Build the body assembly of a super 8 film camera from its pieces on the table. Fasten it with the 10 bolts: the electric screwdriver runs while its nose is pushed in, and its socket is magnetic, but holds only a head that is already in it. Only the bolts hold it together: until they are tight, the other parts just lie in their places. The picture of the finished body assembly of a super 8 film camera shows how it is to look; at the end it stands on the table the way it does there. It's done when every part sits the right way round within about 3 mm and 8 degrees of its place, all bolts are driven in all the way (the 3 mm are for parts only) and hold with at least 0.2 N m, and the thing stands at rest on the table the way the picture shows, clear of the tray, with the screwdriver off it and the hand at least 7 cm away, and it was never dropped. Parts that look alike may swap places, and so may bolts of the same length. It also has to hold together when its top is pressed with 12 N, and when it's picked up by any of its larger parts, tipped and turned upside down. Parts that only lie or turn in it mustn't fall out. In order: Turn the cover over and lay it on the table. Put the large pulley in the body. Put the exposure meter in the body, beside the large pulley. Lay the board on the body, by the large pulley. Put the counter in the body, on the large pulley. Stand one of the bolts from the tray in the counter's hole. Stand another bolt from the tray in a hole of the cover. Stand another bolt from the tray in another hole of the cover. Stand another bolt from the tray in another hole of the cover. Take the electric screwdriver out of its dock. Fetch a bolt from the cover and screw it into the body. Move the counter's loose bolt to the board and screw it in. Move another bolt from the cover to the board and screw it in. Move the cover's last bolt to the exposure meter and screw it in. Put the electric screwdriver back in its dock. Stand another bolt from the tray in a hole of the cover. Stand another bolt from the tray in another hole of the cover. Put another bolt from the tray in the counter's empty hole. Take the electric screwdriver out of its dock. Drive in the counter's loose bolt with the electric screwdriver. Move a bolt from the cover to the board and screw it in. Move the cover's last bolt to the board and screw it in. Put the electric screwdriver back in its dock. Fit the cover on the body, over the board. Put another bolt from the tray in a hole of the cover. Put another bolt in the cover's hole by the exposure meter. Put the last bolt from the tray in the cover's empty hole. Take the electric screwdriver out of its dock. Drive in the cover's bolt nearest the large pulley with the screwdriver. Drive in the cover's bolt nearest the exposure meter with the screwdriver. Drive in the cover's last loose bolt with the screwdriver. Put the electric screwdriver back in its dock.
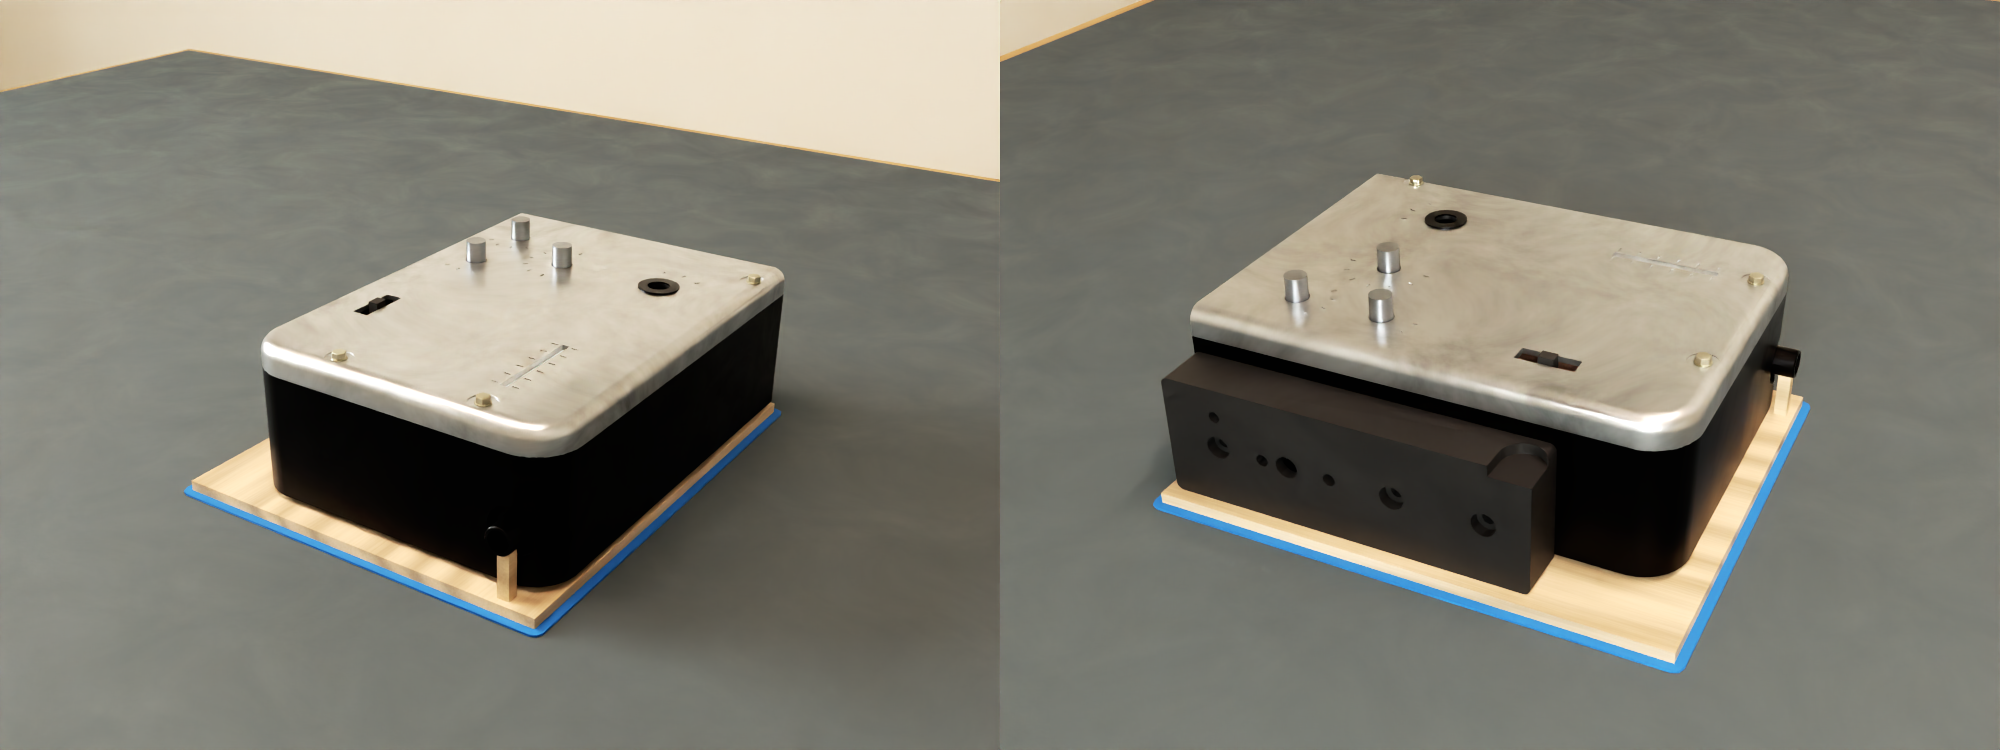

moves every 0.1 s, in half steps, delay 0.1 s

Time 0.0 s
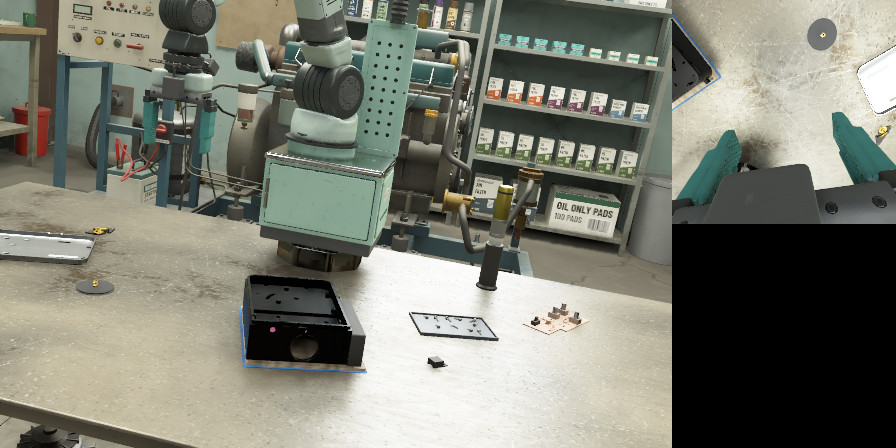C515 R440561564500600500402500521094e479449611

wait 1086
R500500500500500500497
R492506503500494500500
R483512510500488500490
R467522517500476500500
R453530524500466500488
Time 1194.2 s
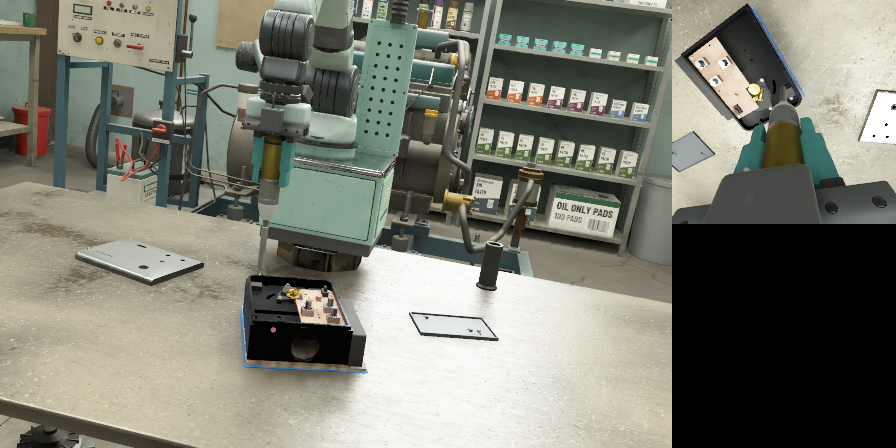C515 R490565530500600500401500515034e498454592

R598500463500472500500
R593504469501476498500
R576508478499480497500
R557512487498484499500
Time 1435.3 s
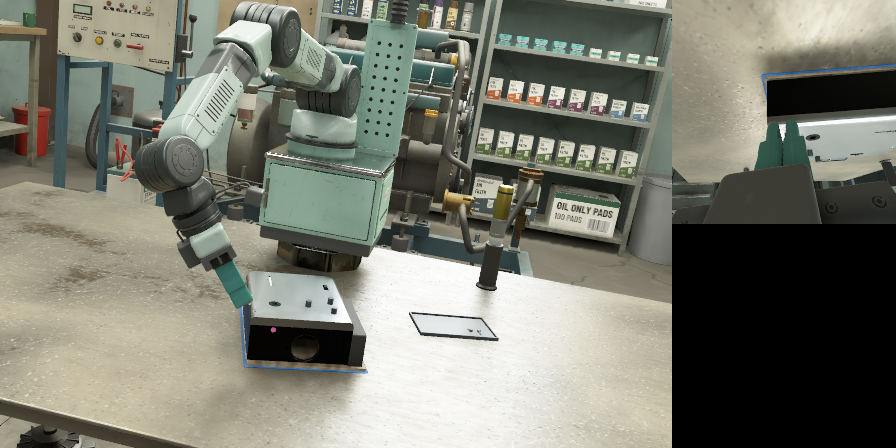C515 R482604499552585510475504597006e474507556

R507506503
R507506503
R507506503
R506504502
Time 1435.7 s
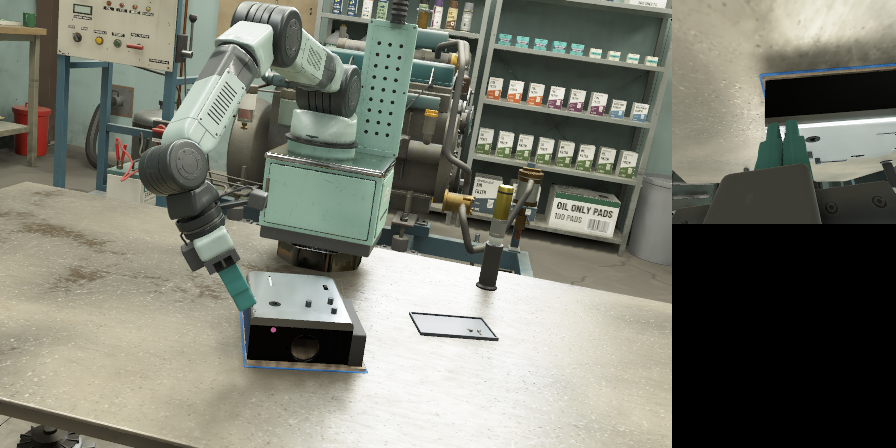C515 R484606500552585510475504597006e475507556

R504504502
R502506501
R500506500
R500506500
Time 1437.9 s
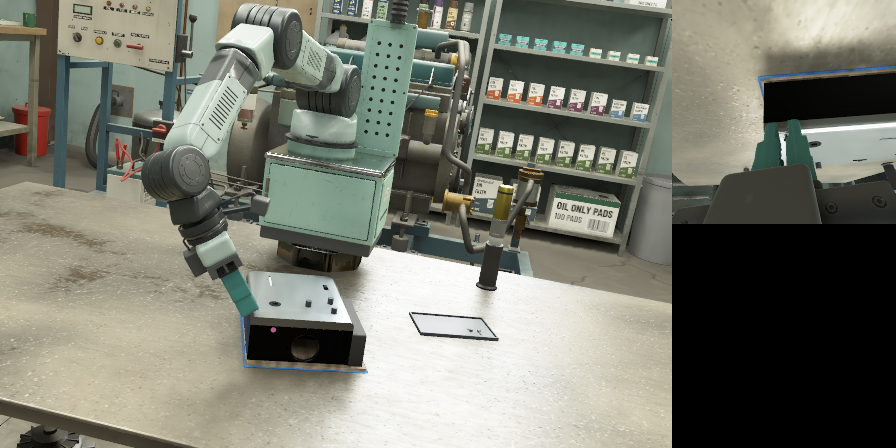C515 R484607500552585510475504597010e475508556

hold
hold
hold
hold
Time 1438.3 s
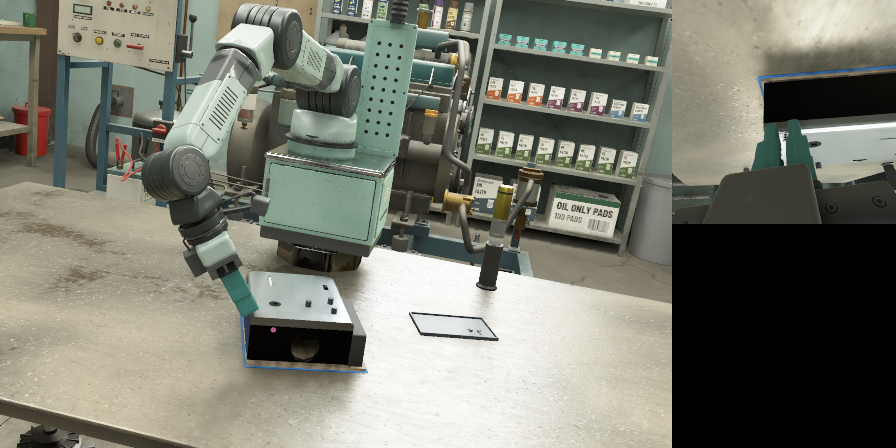C515 R484607500552585510475504597010e475508556

hold
hold
hold
hold
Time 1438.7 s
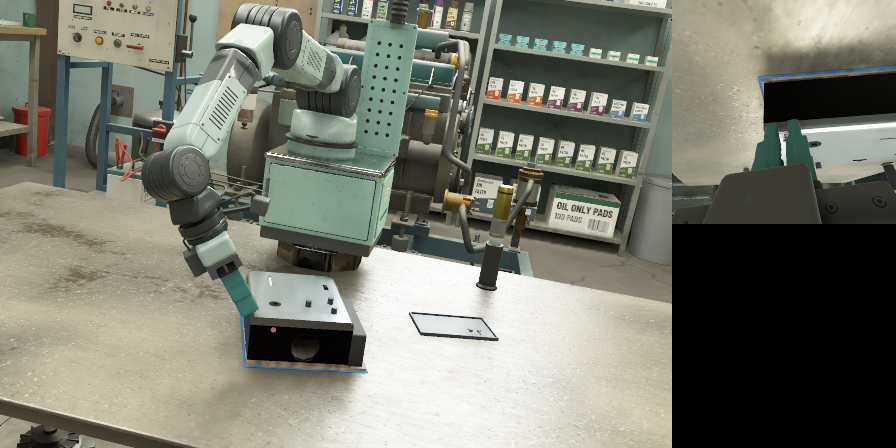C515 R484607500552585510475504597010e475508556

hold
hold
hold
hold
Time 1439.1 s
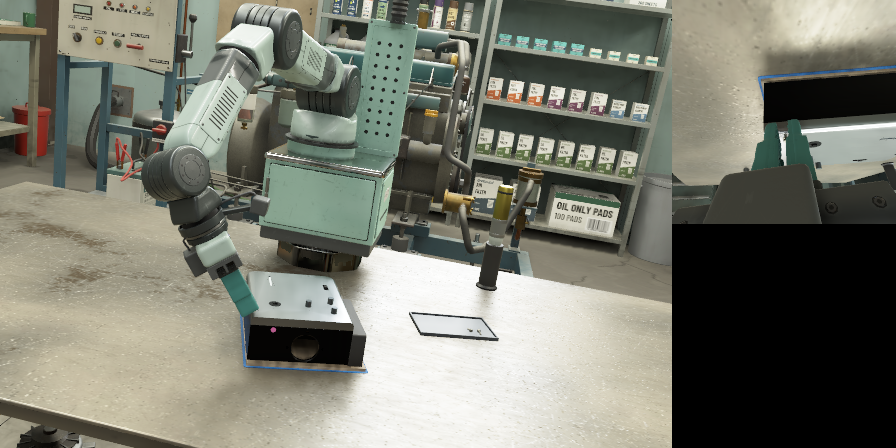C515 R484607500552585510475504597010e475508556

hold
hold
hold
hold
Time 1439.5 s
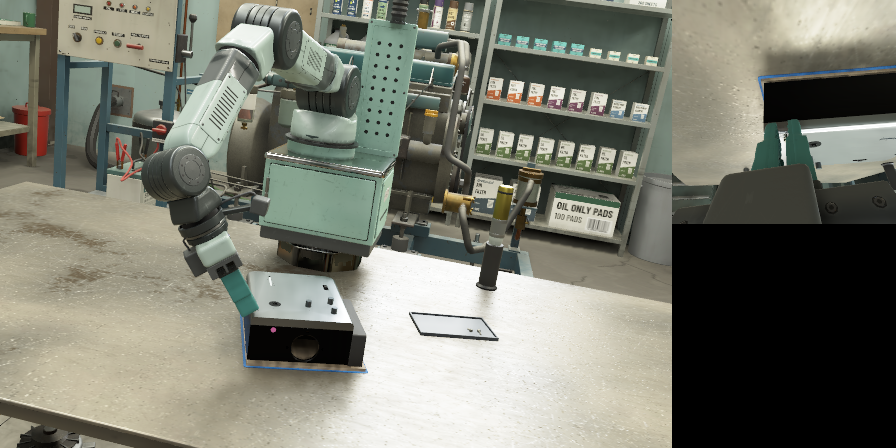C515 R484607500552585510475504597010e475508556

hold
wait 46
R498498499
R498494499
R496484498
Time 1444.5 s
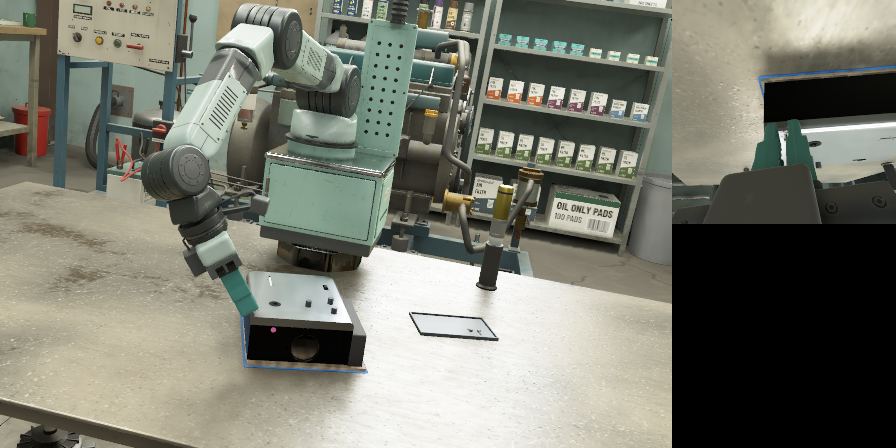C515 R484607500552585510475504597010e475508556

R496476500500500504504
R496474498499500513500
R499478497495498522503
R500488500492496536500
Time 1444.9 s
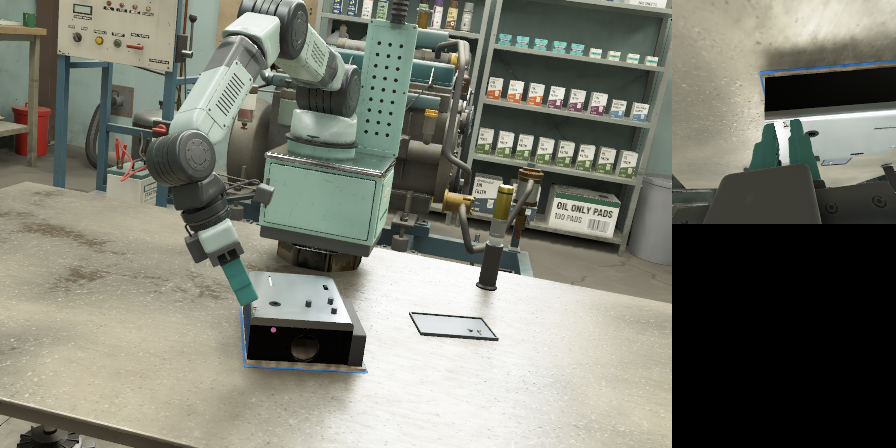C515 R483601500541591508474504596013e479501557

R504500502491496548500
R504506500490496550500
R503508499492496546500
R502506501492496536500
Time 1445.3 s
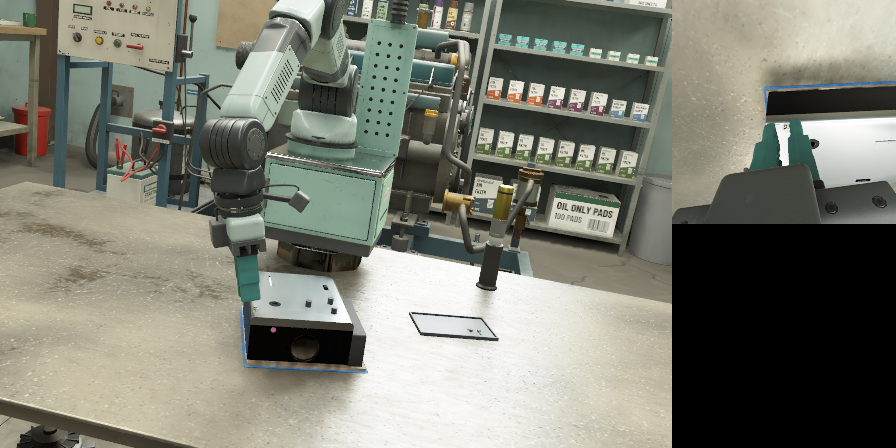C515 R484603500508600502470500595013e496491557

R502504501494498524500
R500502500497500512500
hold
hold
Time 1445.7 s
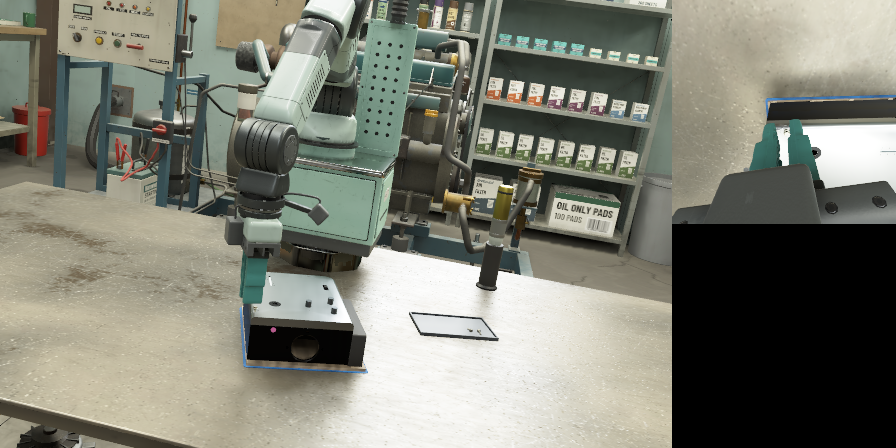C515 R484603500500600500469500595013e503490558

hold
R500500500
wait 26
R500502500
R500506500
R500508500
R502510501
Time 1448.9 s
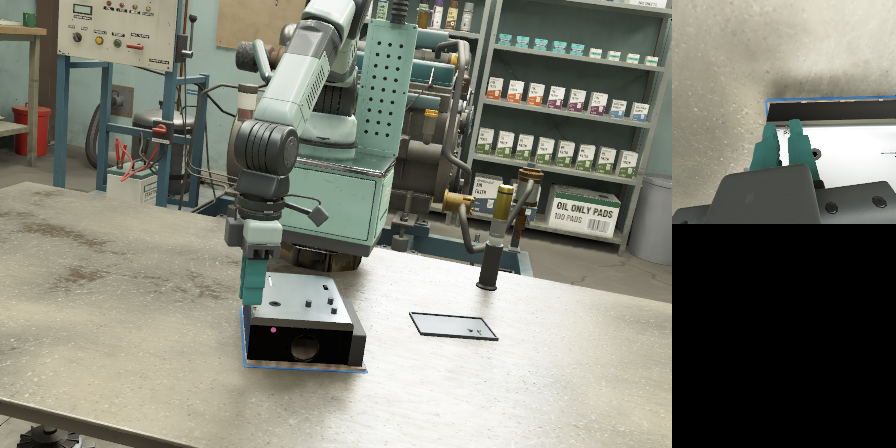C515 R484604500500600500469500595013e503491557

R502512501
R502512501
R500510500
R500510500
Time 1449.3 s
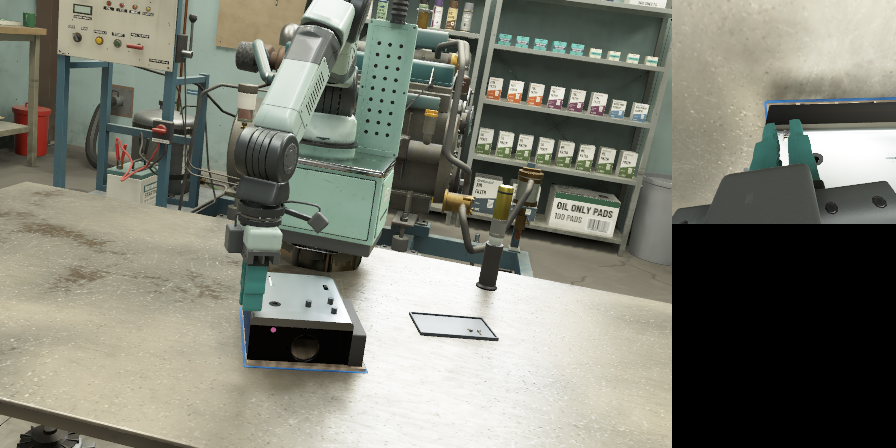C515 R484607500500600500469500595013e503492557

R500510500
R500506500
R500504500
R500500500
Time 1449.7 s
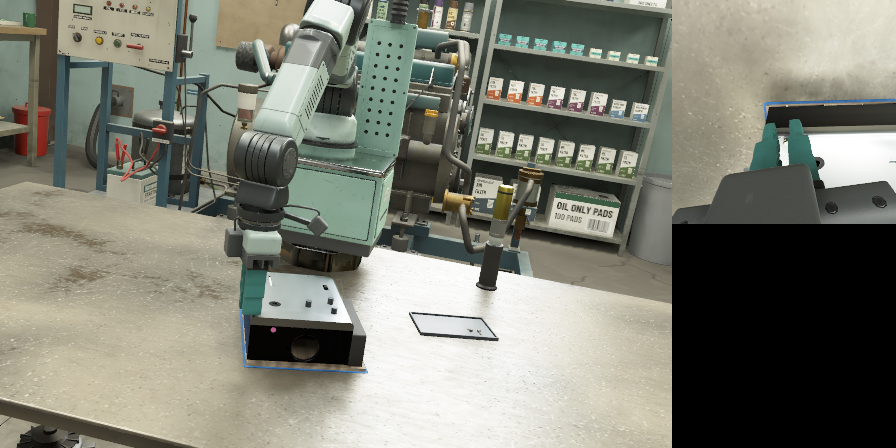C515 R484608500501600500469500595013e502493556

hold
hold
hold
hold
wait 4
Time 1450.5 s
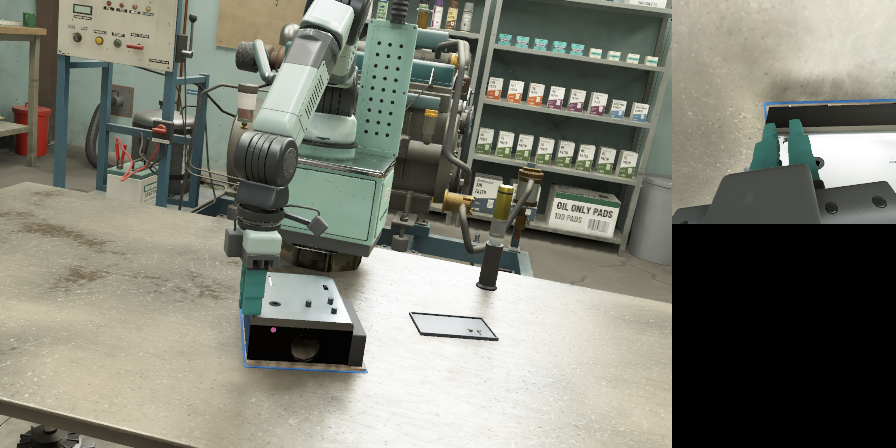C515 R484608500500600500469500595013e502493556

R500500500500500500487
hold
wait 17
R500498500
R500494500
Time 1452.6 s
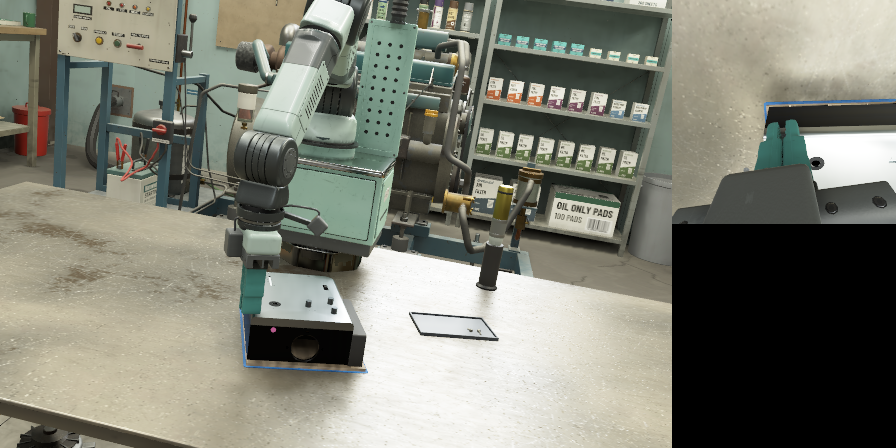C515 R484608500500600500469500595006e503493556

R499490502
R500486506
R504482512
R511482526
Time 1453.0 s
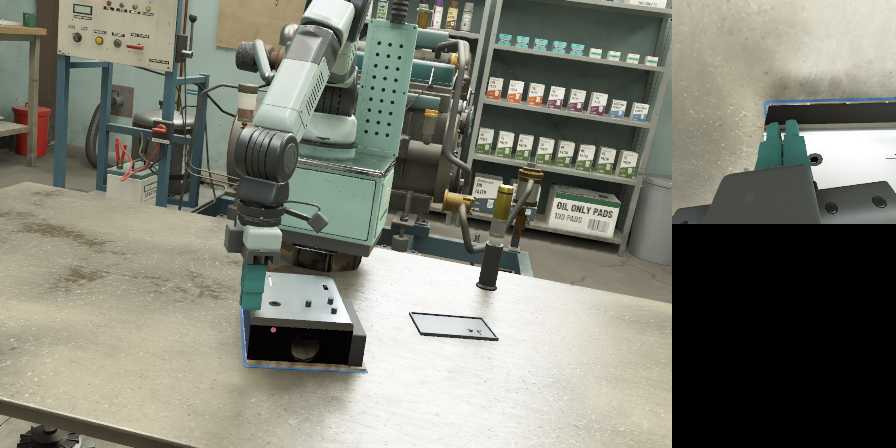C515 R484605501500600500469500595006e503490558

R517484542502500501500
R525488560
R530492573
R533498583
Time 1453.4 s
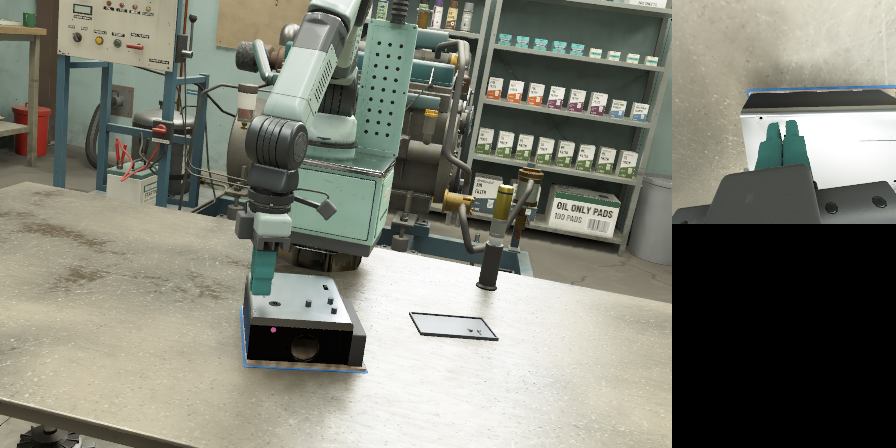C515 R488602511500600500469500595006e506481563

R534500586502500501500
R536502586
R532500585
R531500582502500501500
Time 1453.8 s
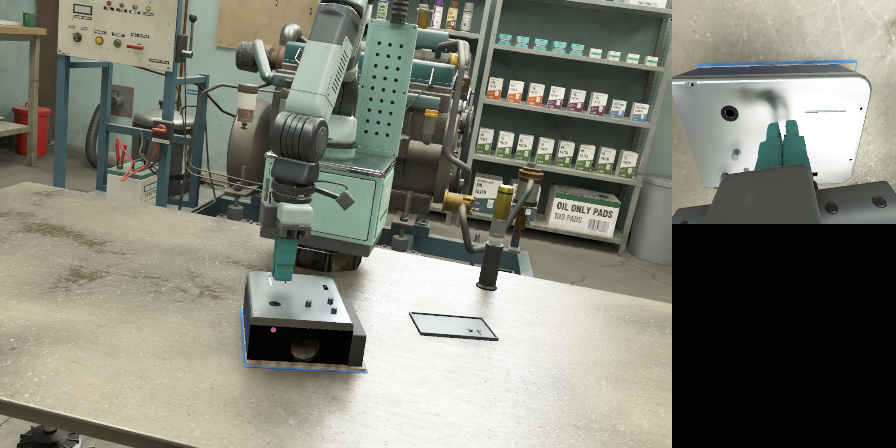C515 R496602532500600501469499595006e509473570

R532502578
R526506563
R519506547
R512506529
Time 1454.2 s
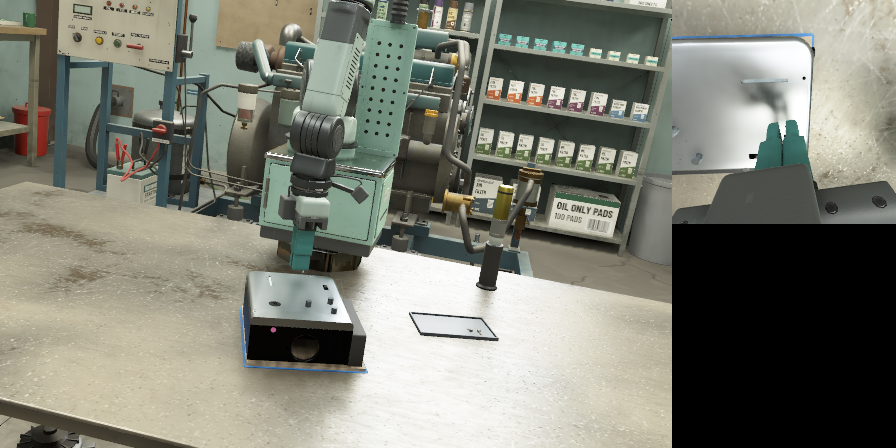C515 R502603546499600501469499595006e511468574

R507506514
R504504506
hold
hold
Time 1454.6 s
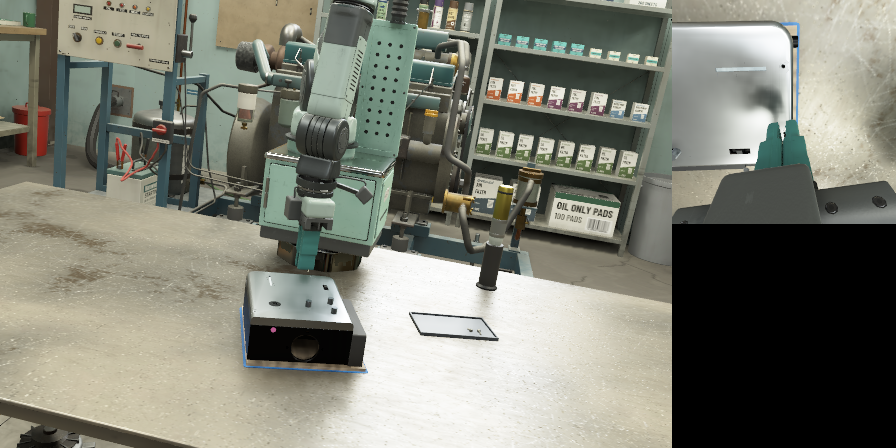C515 R503604548499600501469499595006e511468574

hold
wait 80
R500502500
R501506498
R501508498
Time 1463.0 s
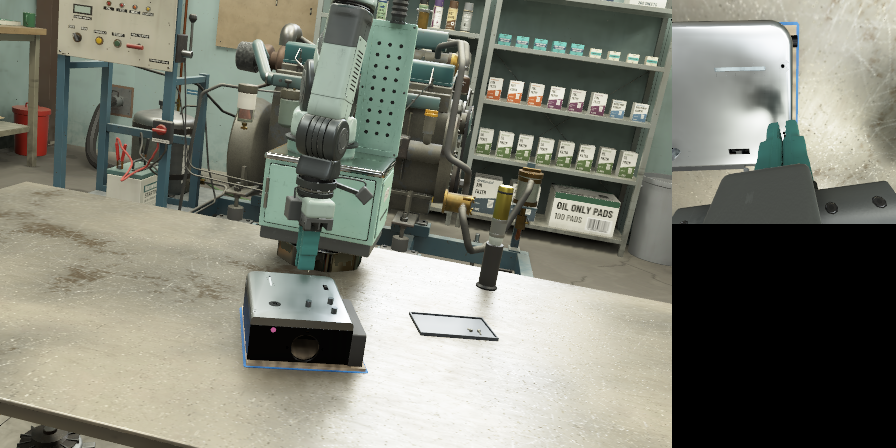C515 R503605547499600501469498595006e511469573

R501508498
R501508498
R500506500
R500504500
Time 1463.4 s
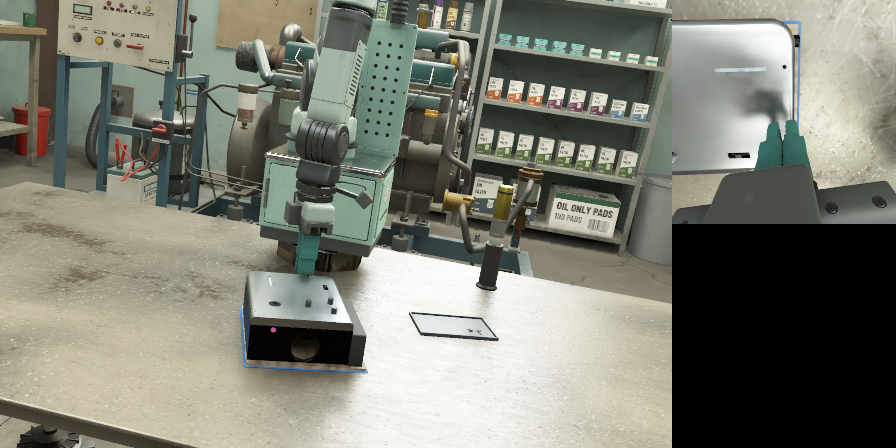C515 R503606547499600501469498595006e511470572

R500500500
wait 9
R502500501
hold
hold
hold
hold
hold
R498502499
hold
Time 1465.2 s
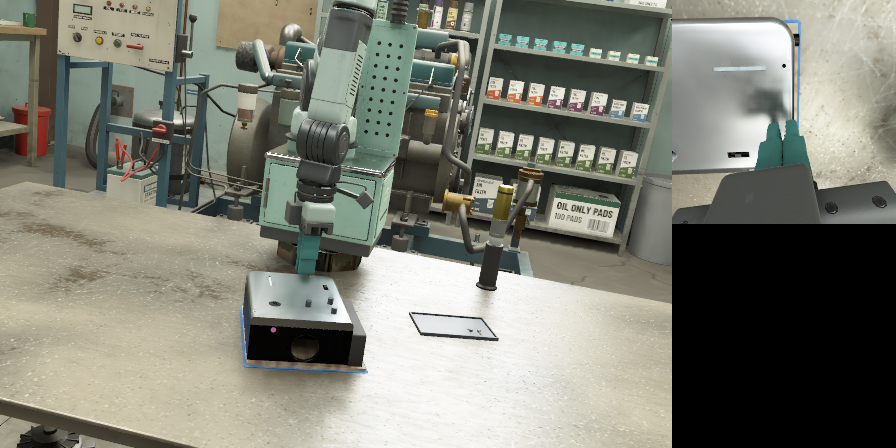C515 R503606547499600501469498595006e511470572

R501500498
R501500498499500502500
hold
R502500501
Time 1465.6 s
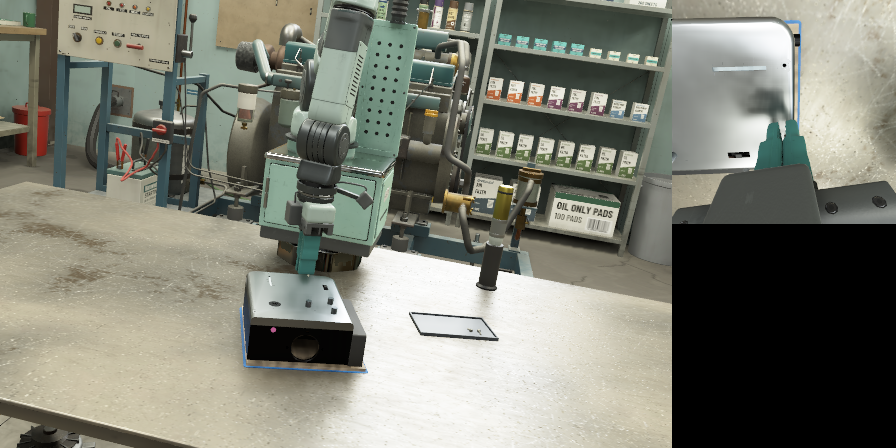C515 R503606547499600501469498595006e512470572

R502502501
R500504500
hold
R500504500
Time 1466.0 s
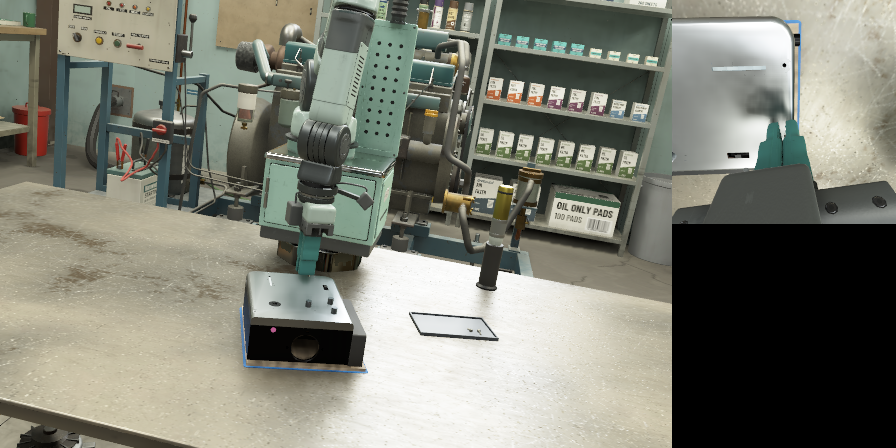C515 R503606547499600501469498595006e512470572

hold
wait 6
R500500500500500500514
R500500500500500500505
hold
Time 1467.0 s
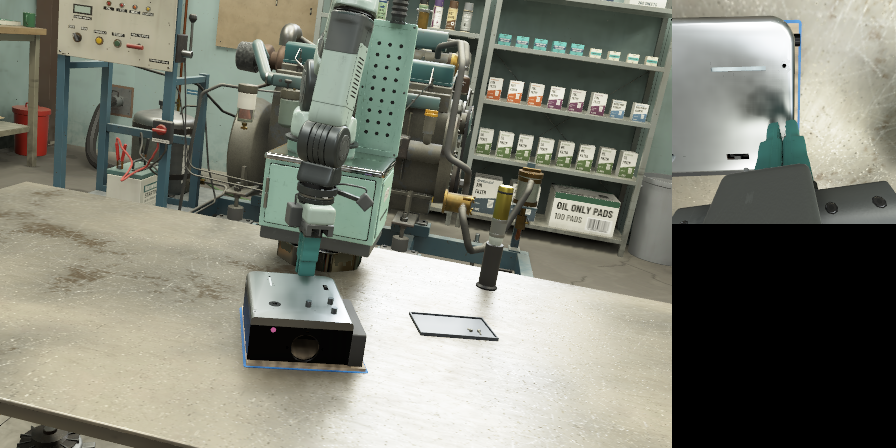C515 R503607547499600501469499595013e512471572

hold
hold
hold
hold
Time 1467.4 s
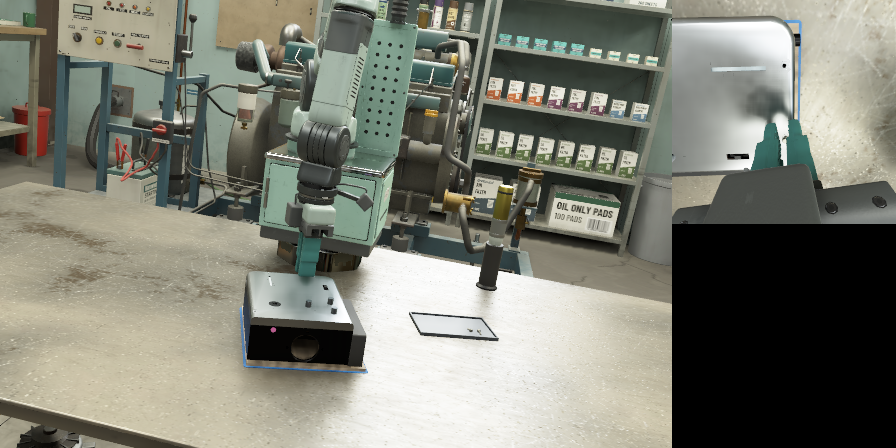C515 R503607547499600501469499595011e512471572

hold
hold
hold
hold
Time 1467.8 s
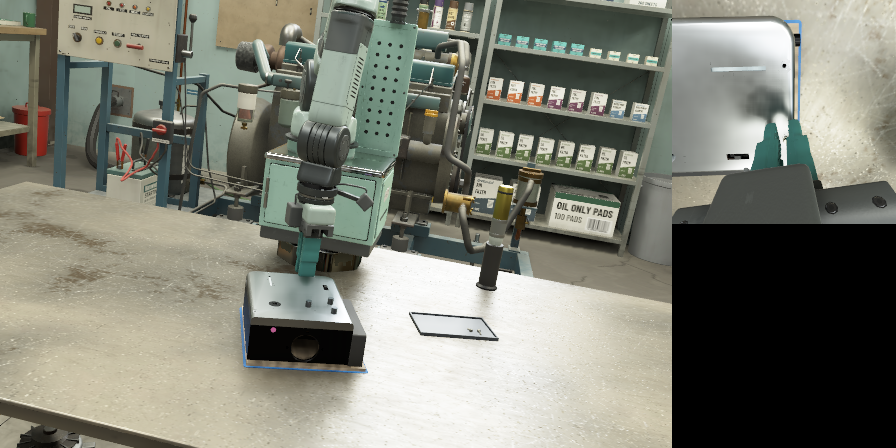C515 R503607547499600501469499595011e512471572

hold
hold
hold
hold
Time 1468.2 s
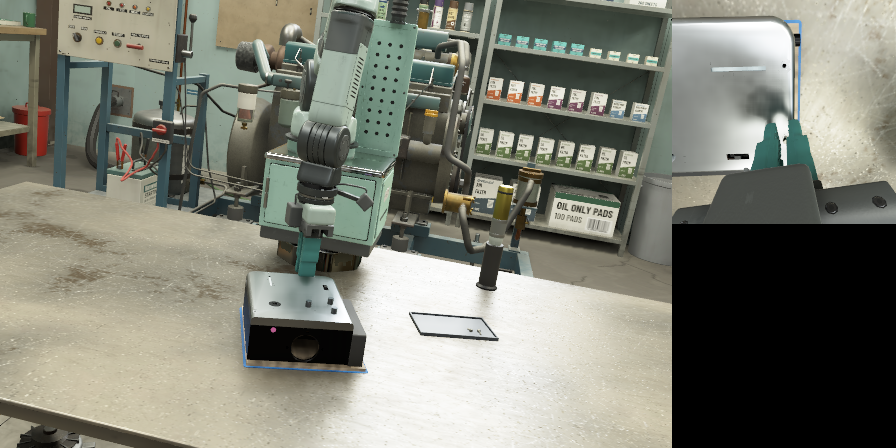C515 R503607547499600501469499595011e512471572

hold
hold
hold
hold
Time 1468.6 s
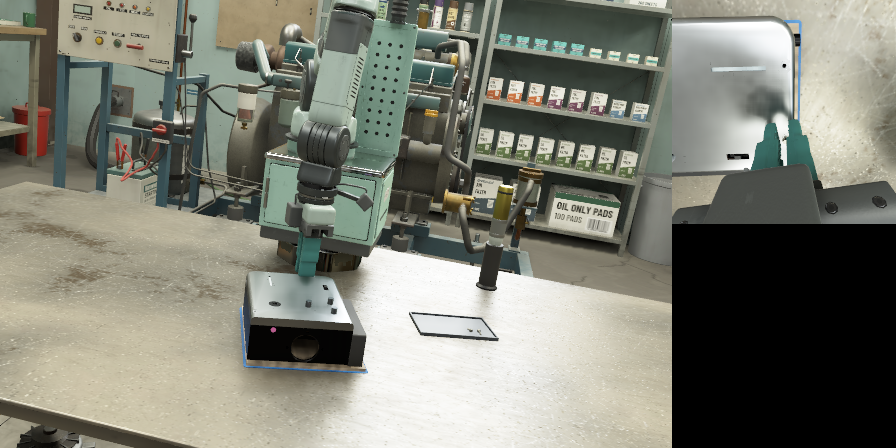C515 R503607547499600501469499595011e512471572

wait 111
R500498500
R500494500
R502488501500502500500
R506480500500504500500
R520474500502512501500
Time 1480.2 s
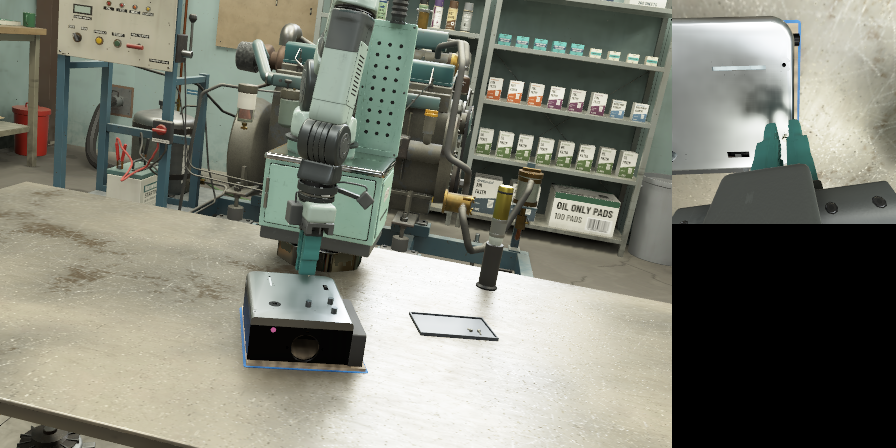C515 R504604547499600501471499596011e513469574

R542472498503524503500
R564476498504534506500
R584482500504546506500
R595488505506554507503
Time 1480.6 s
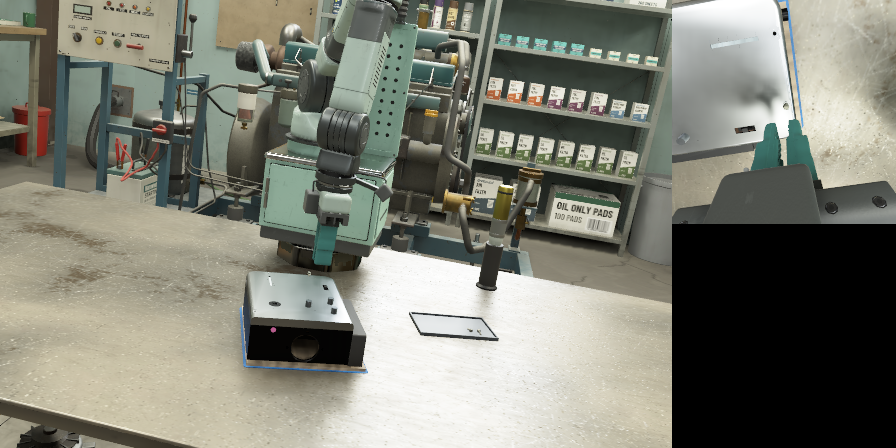C515 R514599547496600504490496599011e529467580

R602490506505558509500
R605492507505558509496
R602498510505558509500
R606504512502558510500
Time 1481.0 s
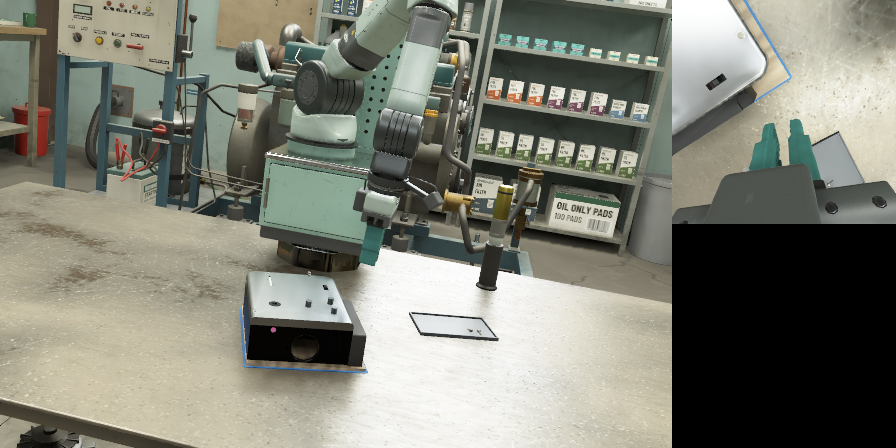C515 R539597549493599511538493592008e550472588

R607510514502558510500
R602520515503554508500
R599534513501552507500
R592550514501548507500
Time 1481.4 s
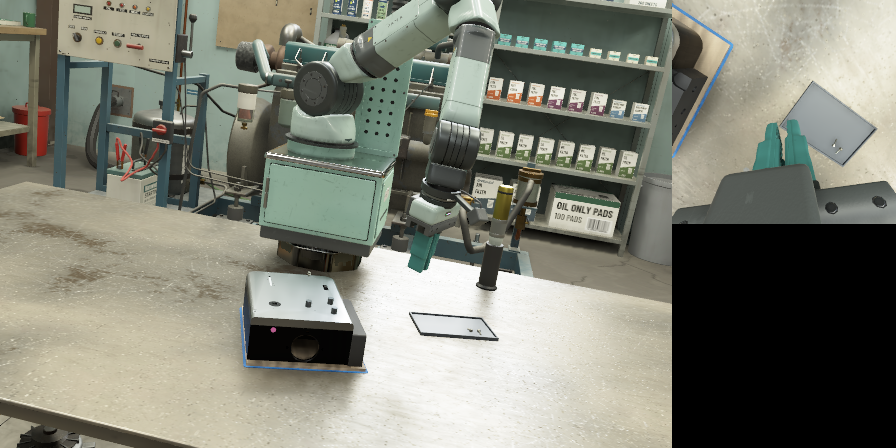C515 R561602552492598516572495569008e567482596

R580562516501544507500
R571566517500538506500
R558562516500532504500
R543550511499524502500
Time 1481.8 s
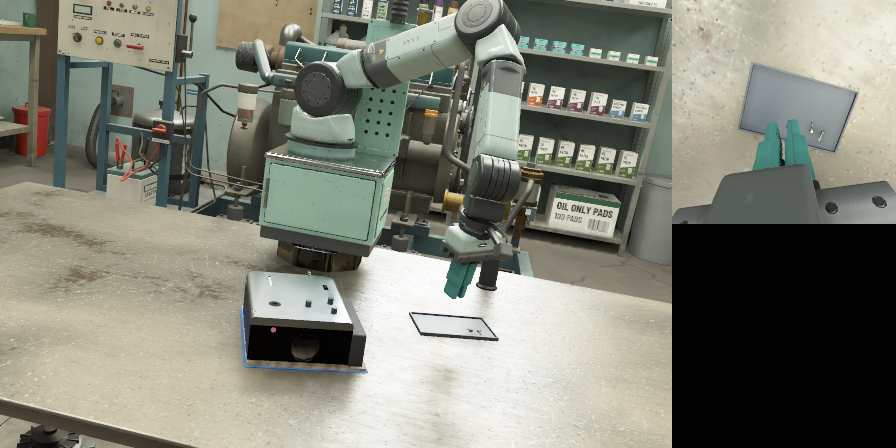C515 R576615556491598519589499546008e577496598

R529534508499516502500
R518518503499510502500
R508508501500504500500
R502502501
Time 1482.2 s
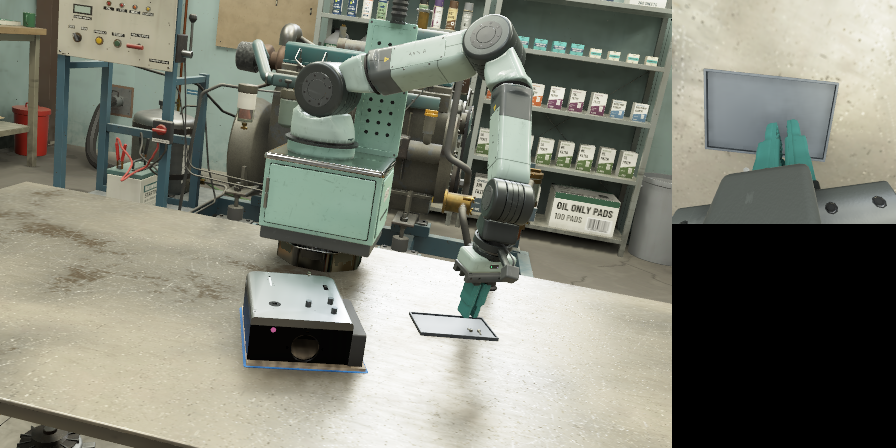C515 R581620557492598519592500538008e579501598

hold
hold
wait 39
R500504500500502500500
R502510501500504500500
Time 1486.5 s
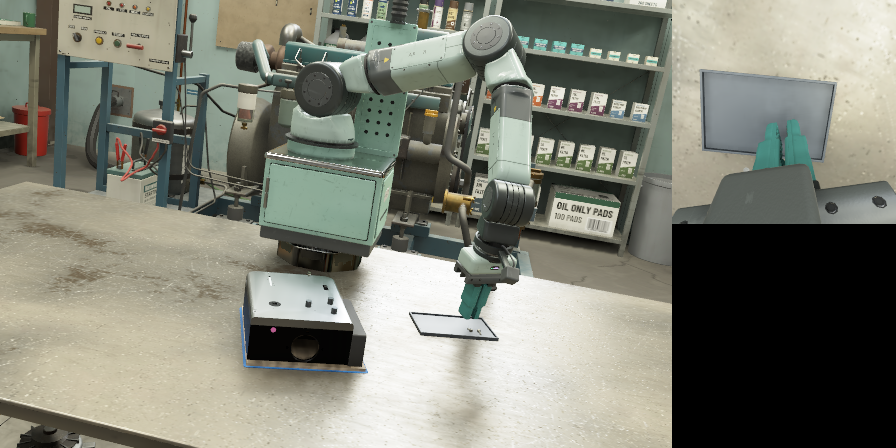C515 R581620557492598519592500538008e579501598

R504516502500506500500
R504520502500508500500
R504518502500508500500
R502514501
